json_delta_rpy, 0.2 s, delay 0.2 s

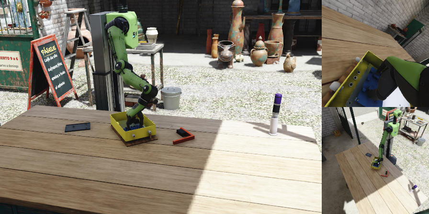R 389 -621 818, -1 1 -100, -72 -69 0, 29, tips 15 18 124, 16 79 125, 6 45 63, -10 43 56. Base. Camera 1126 -2126 1590, -33 87 -37, 94 35 -3

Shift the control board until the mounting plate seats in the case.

{"arm": {"position": {"x": 1.6, "y": 0.8, "z": 1.1}, "rotation": {"roll": 0.3, "pitch": -0.3, "yaw": 1.3}, "grip": 0.15}}
